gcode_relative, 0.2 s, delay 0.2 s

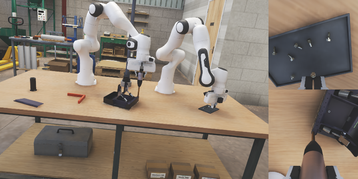R 400 107 207, 0 0 -100, -2 -100 0, 37. L 411 672 34, 0 0 -100, -47 88 0, 2. Camera 1781 46 527, -95 2 -30, -1 99 10

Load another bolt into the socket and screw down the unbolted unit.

T1 G91 G1 X0.1 Y0.2 Z-1.6 A0.0 B0.0 C0.0 S27.2
T2 G91 G1 X0.0 Y0.0 Z0.0 A0.0 B0.0 C0.0 S4.1
